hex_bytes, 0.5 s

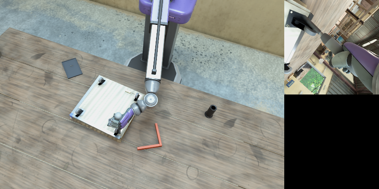R -121 925 434, -99 7 13, -12 19 -98, 0, tips 35 66 101, 19 32 75, 6 29 74, -8 26 69, -20 27 69. Base. Camera 1107, 5 85 53, 100 -5 0

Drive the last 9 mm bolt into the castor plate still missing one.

7877F17FF800800800FF57F4805802800800800800800800800800800800800800800800800
